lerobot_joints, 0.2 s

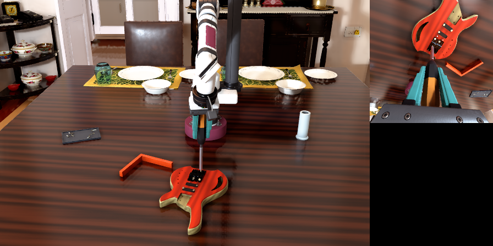R joints 0 35 84 -32 95 143, 377 -12 937, -32 -6 -94, 17 -99 1, 27. Camera 1430 4 1467, -90 -6 -42, -6 100 -1
{"j1.pos": -0.4, "j2.pos": 35.0, "j3.pos": 84.5, "j4.pos": -32.1, "j5.pos": 94.9, "j6.pos": 143.2, "grip.pos": 34}

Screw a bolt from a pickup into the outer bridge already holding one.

{"j1.pos": -1.1, "j2.pos": 34.6, "j3.pos": 86.7, "j4.pos": -30.8, "j5.pos": 92.8, "j6.pos": 144.8, "grip.pos": 22}
